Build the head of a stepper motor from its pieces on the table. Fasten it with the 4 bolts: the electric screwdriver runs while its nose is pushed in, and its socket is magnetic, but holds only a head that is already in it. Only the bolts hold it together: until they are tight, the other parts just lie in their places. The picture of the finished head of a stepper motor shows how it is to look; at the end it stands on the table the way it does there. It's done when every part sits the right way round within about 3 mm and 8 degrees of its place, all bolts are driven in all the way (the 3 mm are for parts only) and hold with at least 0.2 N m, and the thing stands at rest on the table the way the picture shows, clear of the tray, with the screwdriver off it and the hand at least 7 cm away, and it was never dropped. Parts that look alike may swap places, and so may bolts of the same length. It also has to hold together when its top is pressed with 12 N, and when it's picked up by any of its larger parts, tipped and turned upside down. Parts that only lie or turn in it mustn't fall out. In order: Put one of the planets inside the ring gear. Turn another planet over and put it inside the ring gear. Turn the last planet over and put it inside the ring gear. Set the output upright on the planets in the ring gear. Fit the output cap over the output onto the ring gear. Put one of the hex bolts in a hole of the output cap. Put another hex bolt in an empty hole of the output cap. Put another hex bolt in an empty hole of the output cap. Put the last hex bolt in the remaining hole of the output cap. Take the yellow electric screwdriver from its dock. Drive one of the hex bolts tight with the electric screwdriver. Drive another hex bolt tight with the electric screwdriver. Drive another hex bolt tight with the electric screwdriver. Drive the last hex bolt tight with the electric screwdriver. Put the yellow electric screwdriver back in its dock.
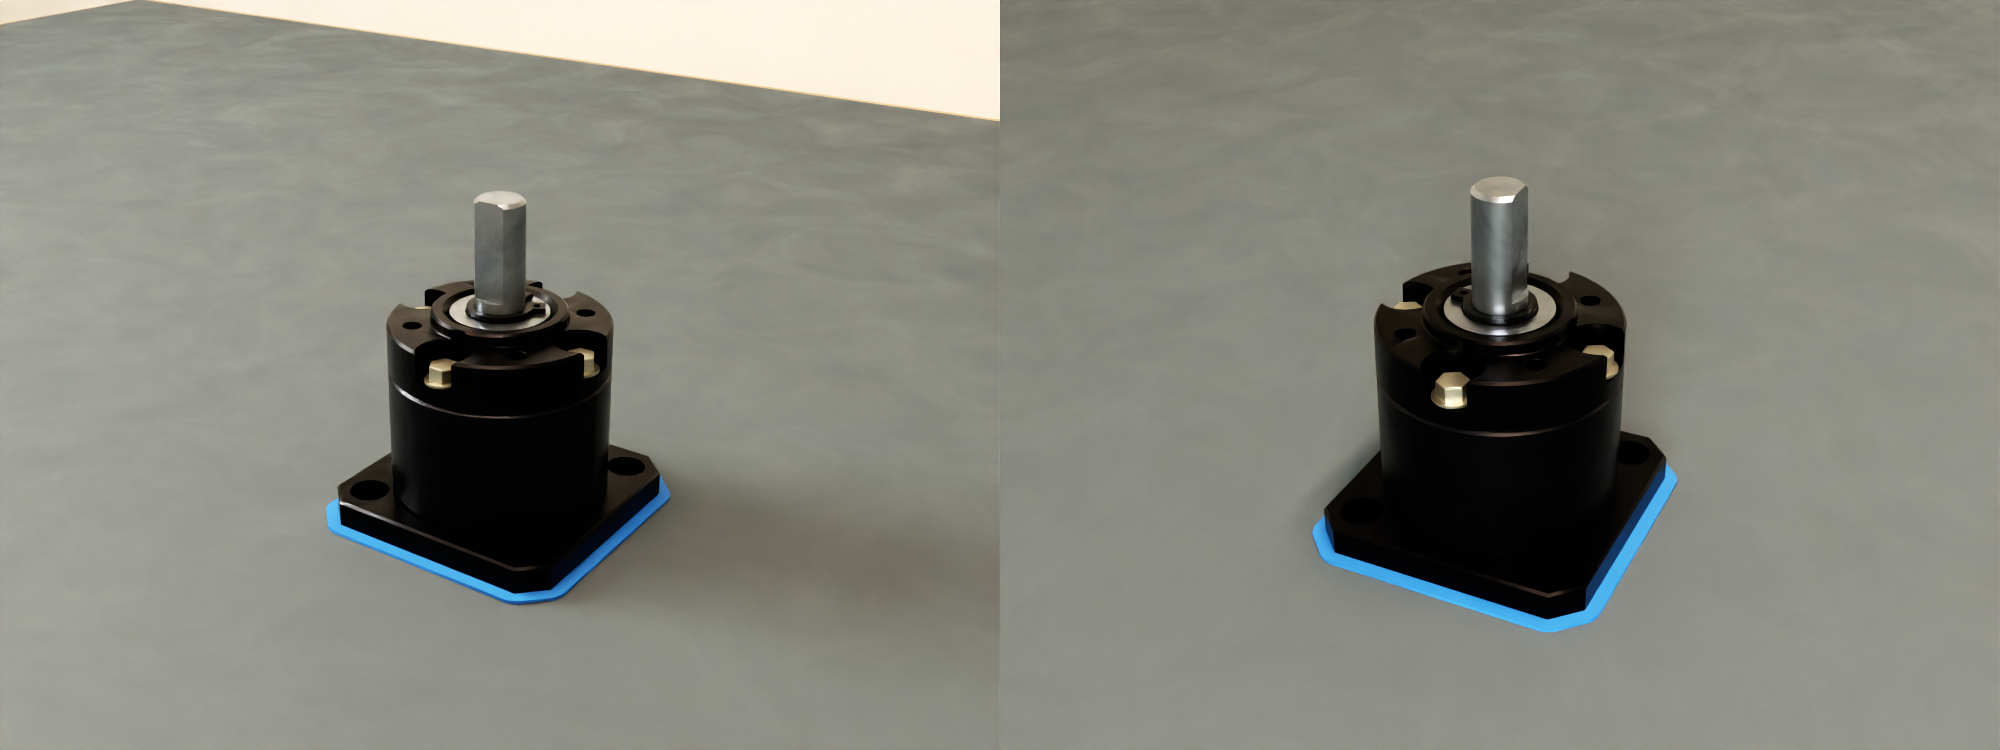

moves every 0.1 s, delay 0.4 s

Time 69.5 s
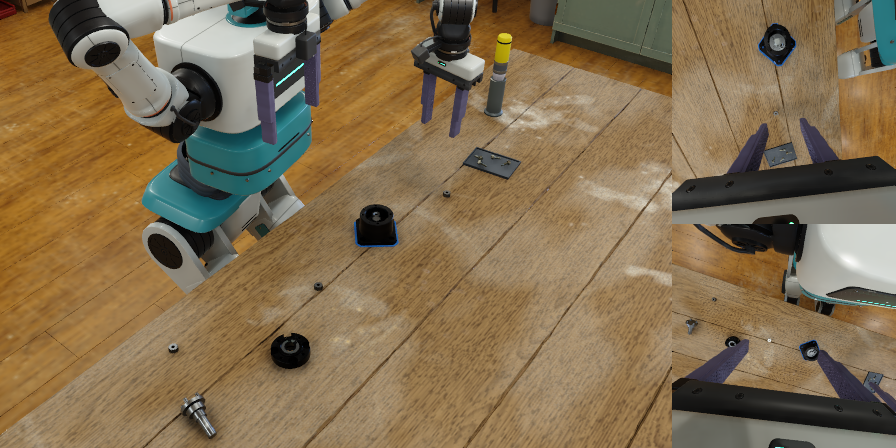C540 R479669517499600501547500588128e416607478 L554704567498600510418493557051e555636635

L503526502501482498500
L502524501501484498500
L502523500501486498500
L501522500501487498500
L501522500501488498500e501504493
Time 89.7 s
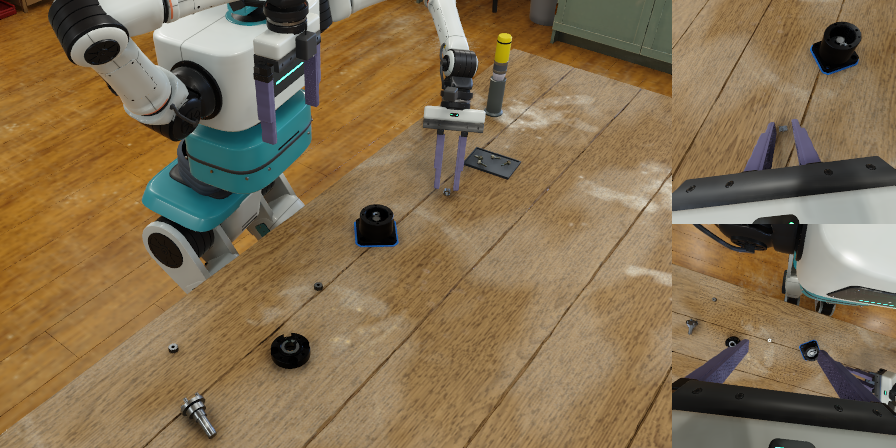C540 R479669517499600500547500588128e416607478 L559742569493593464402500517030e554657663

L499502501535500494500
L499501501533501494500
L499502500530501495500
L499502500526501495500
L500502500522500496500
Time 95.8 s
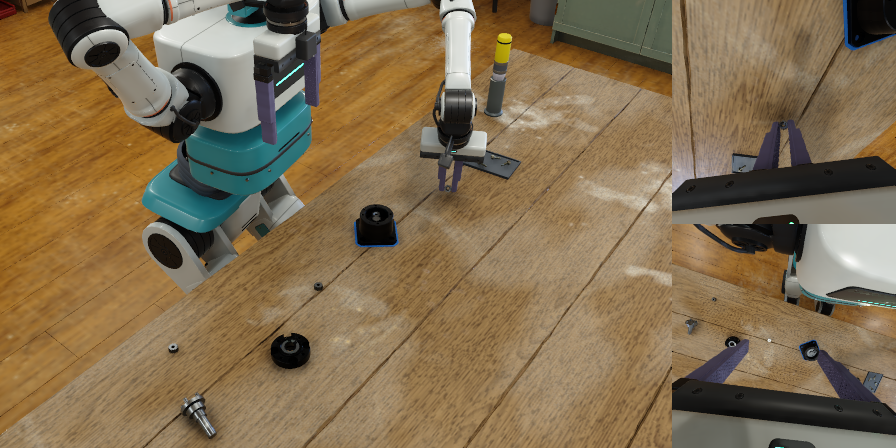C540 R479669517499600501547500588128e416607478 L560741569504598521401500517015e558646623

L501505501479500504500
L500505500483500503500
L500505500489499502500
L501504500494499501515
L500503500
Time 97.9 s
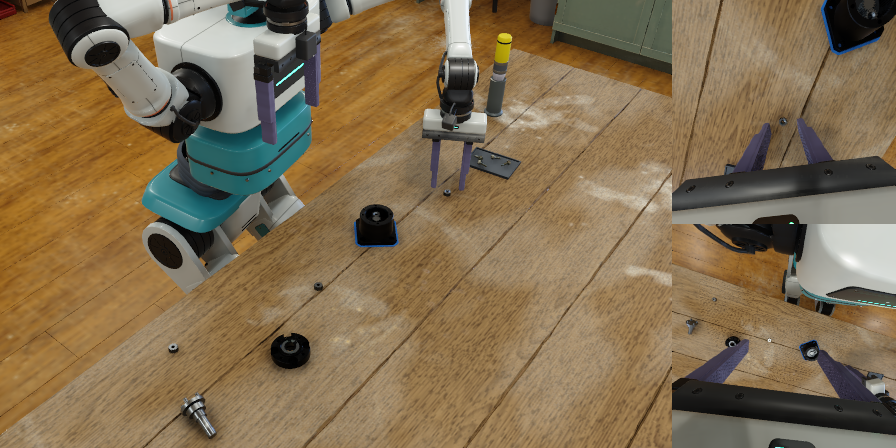C540 R479669517499600500547500588128e416607478 L560741570500600502401500517049e559647636

hold
hold
hold
hold
hold
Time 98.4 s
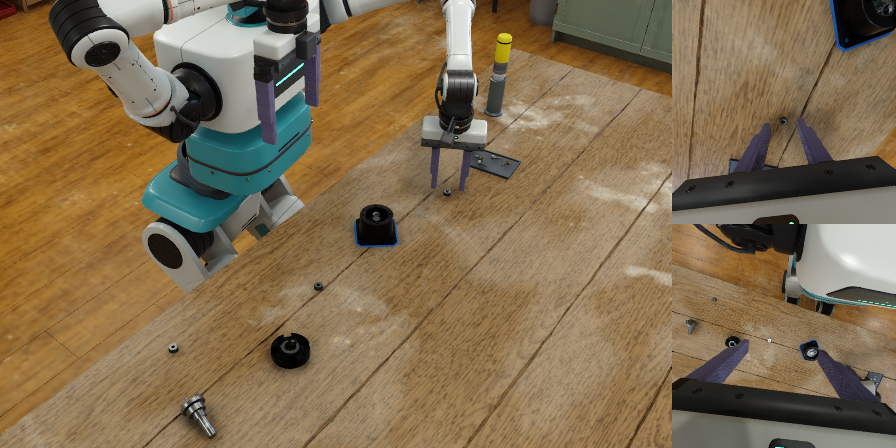C540 R479669517499600500547500588128e416607478 L560741570502599514401500516049e559646629

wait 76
L500500500500503500500
L499500500500509501500
L498499500499516502497
L497499501499522503507
L496500501498528504490
L496500500498532504500e500501508
L496499499498534504500
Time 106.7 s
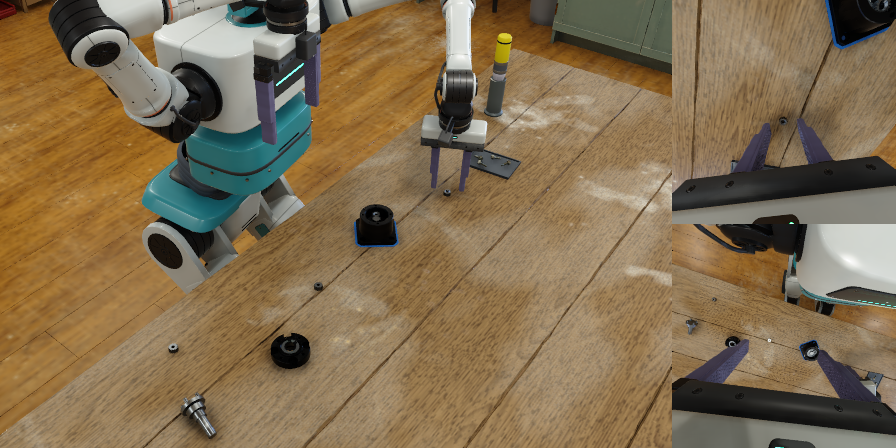C540 R479669517499600501547500588128e416607478 L559741570502599514403499526049e559647630

L497499499497535504500
L497501500497536503496
L497502500497536502500
L498502499498534502500e500503506
L499503500498531502500
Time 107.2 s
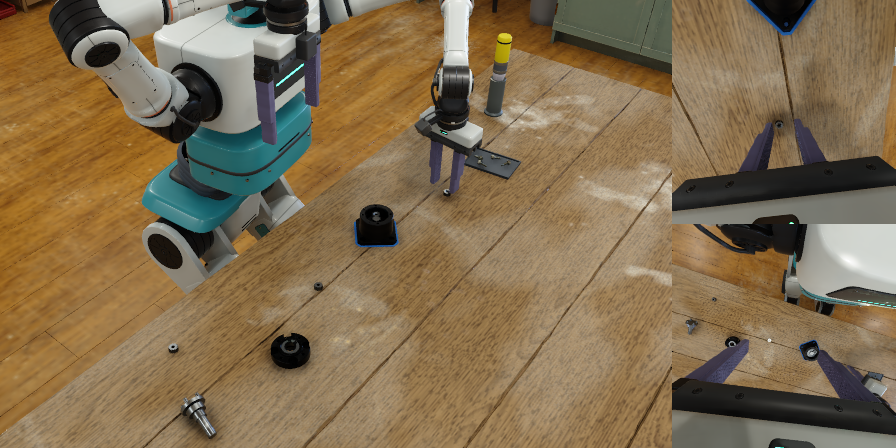C540 R479669517499600501547500588128e416607478 L558741570502600509434495575039e559649635

L499503500498527501500
L499503500498522501500
L500502499499517501503
L499502499499512500500
L499503500499507500500
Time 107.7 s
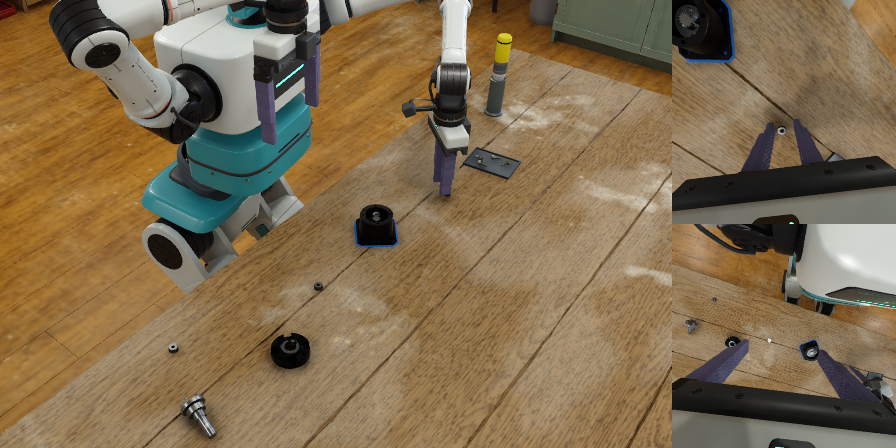C540 R479669517499600501547500588128e416608478 L557742569501600503491497600035e559651639

L500504500
L501505500
L500505500500500500496
L500504500
hold
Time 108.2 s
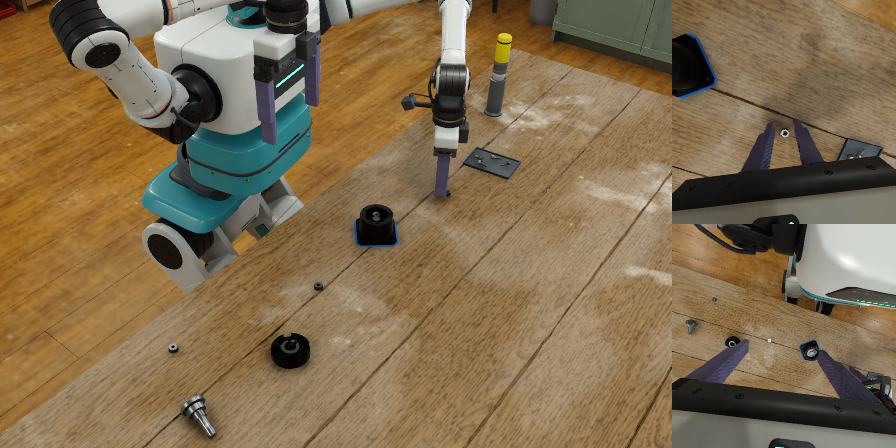C540 R479669517499600501547500588128e416608478 L557743569501600500516500599038e560653640

L500500500500500500506
hold
hold
hold
hold
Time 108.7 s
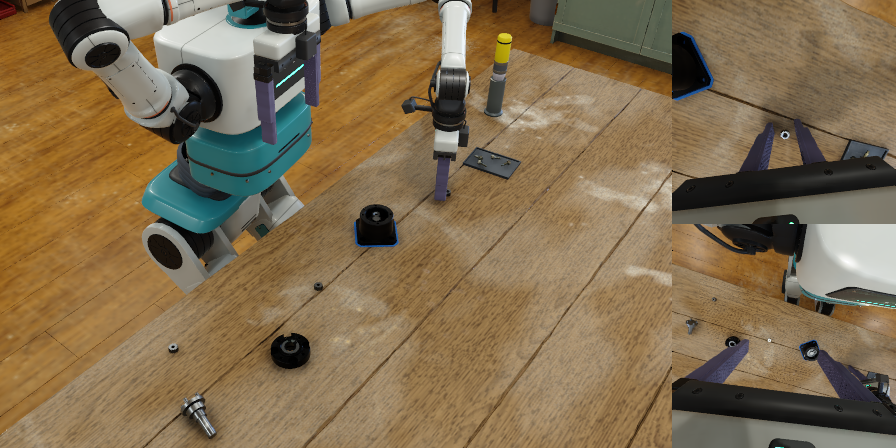C540 R479669517499600501547500588128e416608478 L557745569501600500516500599034e560654640

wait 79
L500500500500500500495
hold
hold
hold
L500500500500500500495
hold
L500500500500500500495
hold
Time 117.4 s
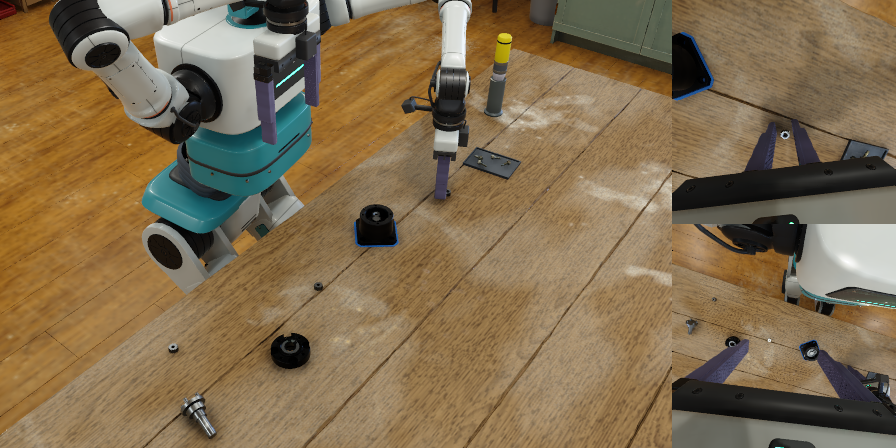C540 R479669517499600501547500588128e416608478 L557745569501600500516500599029e560654640

L500500500500500500495
hold
L500500500500500500496
hold
L500500500500500500496
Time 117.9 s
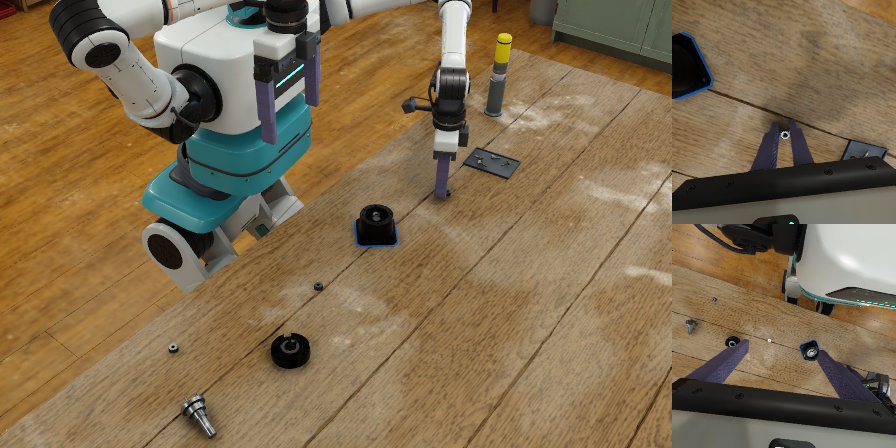C540 R479669517499600501547500588128e416608478 L557745569501600500516500599015e560654640

hold
L500500500500500500505
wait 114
R500500499
R500500496499502500500
R499500492498504499500e494497501
R498499488498506499500
R497499483497508499500e488499503
R496499478496510499500e485500506
R494498475495511498500e482500506
R492498471495513498500e479501506
